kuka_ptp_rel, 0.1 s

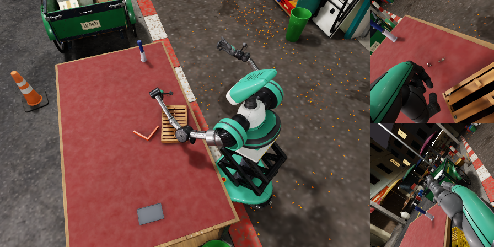R joints 19 42 21 115 66 -35 75, 608 -352 286, 64 76 4, 76 -64 3, 0, tips 64 96 80, 23 80 105, 5 84 111, -13 78 105, -32 68 91. L joints 74 22 -25 65 56 -87 -30, 685 182 89, -6 2 -100, -67 74 6, 2, tips 17 -34 106, 18 -60 108, 7 -43 74, -10 -40 66, -21 -39 59. Torso joints 145. Base. Camera -275 955 1579, 39 -41 -83, -74 -67 -2

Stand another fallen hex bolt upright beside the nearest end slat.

L: PTP_REL {A1 -0.04, A2 -0.32, A3 -0.21, A4 0.02, A5 -0.67, A6 0.49, A7 1.15}
L: GRIP(2.4)
